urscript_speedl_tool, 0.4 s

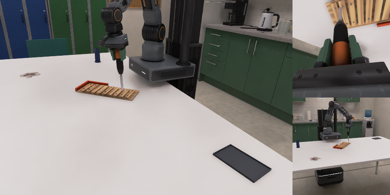R -120 258 1033, 15 99 8, -92 11 38, 33. Base. Camera 469, 1 41 91, 100 -3 0

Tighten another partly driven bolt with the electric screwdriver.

speedl(in_tool([0.011, -0.025, -0.001, -0.26, -0.06, -0.20]), a=5)
rq_move(255)
set_base([0.000, 0.000, 0.000])
